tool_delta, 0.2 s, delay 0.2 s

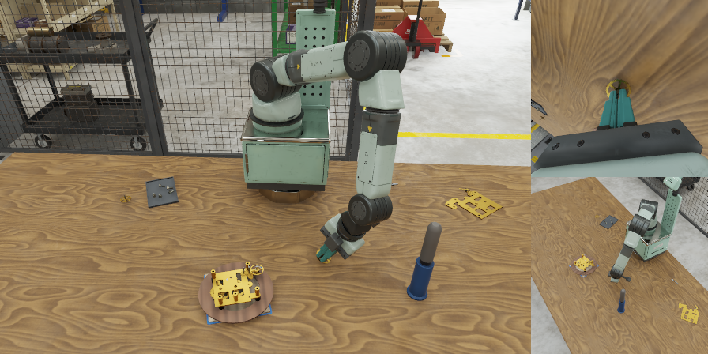R 130 780 760, -39 89 24, 59 44 -68, 4. Camera 806, -2 57 82, 100 3 0

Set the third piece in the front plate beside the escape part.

R499496493500500500501
